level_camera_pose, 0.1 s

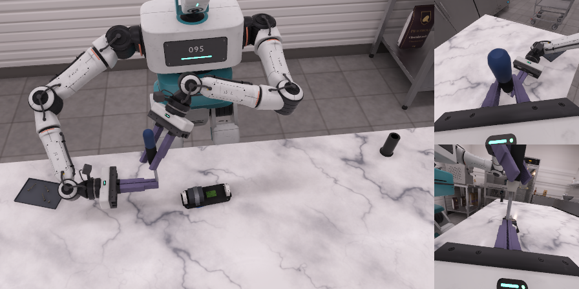R -194 983 687, 99 7 15, 15 0 -99, 2. L -195 862 678, -47 70 -54, -75 0 66, 31. Base. Camera 1821, 0 76 66, 100 0 0
R451746422599507515515500401002 L451715419453570446425500566031 B500500500

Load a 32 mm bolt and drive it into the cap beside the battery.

R452745422599507515515500401000 L451716420453570446425500566000
